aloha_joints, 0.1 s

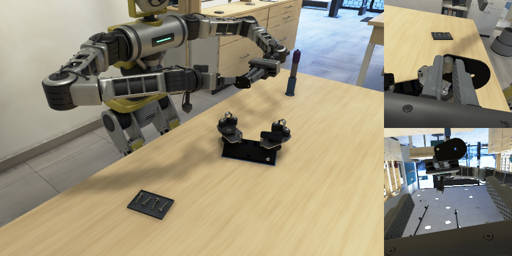R joints 82 60 -83 114 -29 39 101, 402 -48 282, 0 97 -25, -99 -4 -16, 96. L joints 81 66 -92 102 -13 55 -98, 421 132 235, -3 -98 -20, -100 4 -6, 14. Torso joints 358. Base. Camera 919 -796 638, -55 66 -51, 77 64 0
[1.407, 1.158, -1.610, 1.777, -0.233, 0.955, -1.704, 0.13, 1.431, 1.043, -1.456, 1.988, -0.513, 0.687, 1.767, 0.88, 0.358, 0.000, 0.000, 0.000]

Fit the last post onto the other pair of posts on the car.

[1.233, 1.055, -1.492, 1.776, 0.006, 0.877, -1.898, 0.00, 1.429, 1.044, -1.456, 1.988, -0.513, 0.687, 1.764, 0.88, 0.359, 0.000, 0.000, 0.000]
